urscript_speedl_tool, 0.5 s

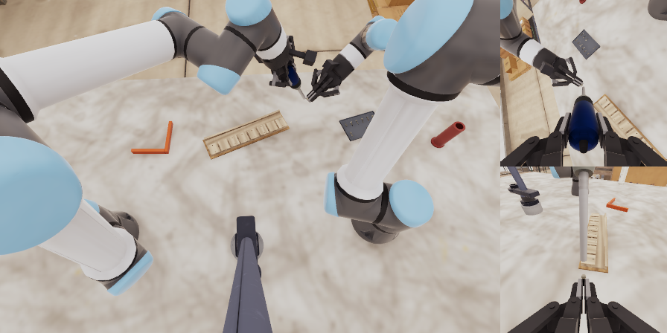R 223 726 604, -66 61 -43, -55 0 83, 2. L 107 544 529, 41 87 27, -28 40 -87, 36. Camera 841, 0 91 41, 100 0 0

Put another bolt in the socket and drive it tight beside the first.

speedl(in_tool([0.000, -0.001, 0.000, 0.00, 0.00, 0.00]), a=5) # right
rq_move(252) # right
speedl(in_tool([0.004, -0.003, 0.012, 0.00, -0.01, 0.00]), a=5) # left
rq_move(176) # left
